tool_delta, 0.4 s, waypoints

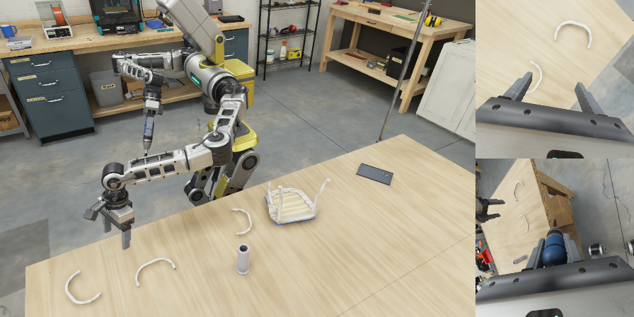R -336 645 1015, -11 82 -56, -35 50 79, 35. L -348 743 596, -14 98 -17, -77 0 64, 84. Base. Camera 907, 1 60 80, 100 -2 0

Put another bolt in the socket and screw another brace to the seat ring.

R500500499500500500490 L500500500 B519500501
